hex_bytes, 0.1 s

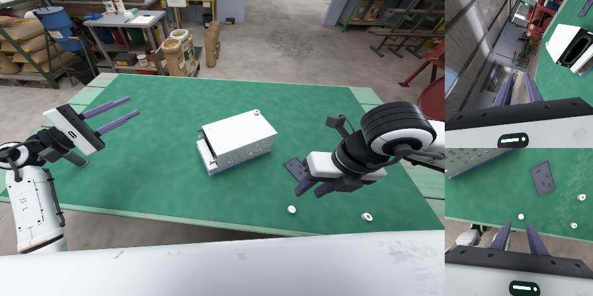R 245 416 146, 0 100 0, 100 0 -7, 44. L -276 289 362, 73 -1 69, 32 89 -33, 32. Base. Camera 589, 0 81 58, 100 0 0

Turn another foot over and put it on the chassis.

8247D38018027F87D2A717EA7F67A78147D77FFBFD800800788
